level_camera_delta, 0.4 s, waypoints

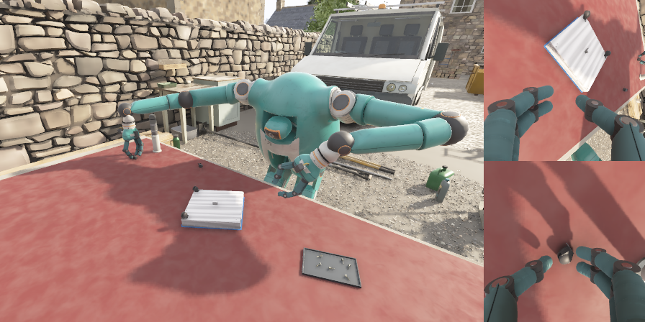R -557 523 1168, 0 100 0, 37 0 93, 31, tips 0 -24 146, 12 23 147, -12 23 147. L 134 417 689, -65 74 19, -46 -58 67, 29, tips 0 23 145, 12 -22 146, -12 -23 147. Base. Camera 1312, 1 43 90, 100 -2 0

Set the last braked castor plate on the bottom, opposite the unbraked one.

R500510501500500500499t500500500i500499500m500499500 L500500500500500500501t500499500i500500500m500500500
